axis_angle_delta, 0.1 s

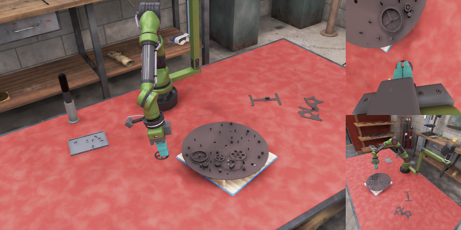R 393 -185 85, 9 13 -99, 86 -51 1, 6. Camera 1238 -579 917, -72 37 -59, 50 87 -6

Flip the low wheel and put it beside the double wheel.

position: 0.5 5.2 1.1; rotation: 0.63 0.32 -0.71 0.7; gripper: 0.0
